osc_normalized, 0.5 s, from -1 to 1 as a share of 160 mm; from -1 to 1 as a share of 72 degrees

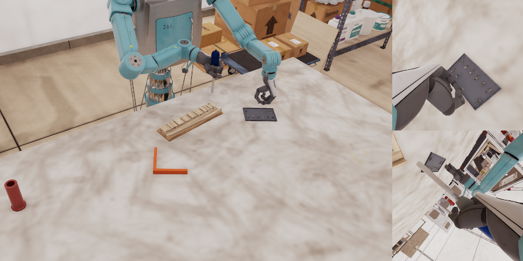R 493 -3 222, 94 -34 -5, 34 94 -3, 0, tips 37 63 103, 19 34 73, 6 33 72. L 568 194 50, -32 -46 -83, -46 -69 56, 0, tips 18 -40 106, 19 -52 108, 7 -44 70. Base. Camera 1548 -922 1060, -61 47 -64, 57 82 6

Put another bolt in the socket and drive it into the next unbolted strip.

[0.033, 0.099, 0.311, -0.001, 0.002, 0.004, 1.00, 0.000, 0.000, 0.000, 0.000, 0.000, 0.000, 0.000, 0.000, 0.000, -0.103, -0.116, 0.264, -0.522, -0.071, -0.215, 1.00, 0.000, 0.000, 0.000, 0.000, 0.000, 0.000, 0.000, 0.000, 0.000, 0.000, 0.000, 0.000]
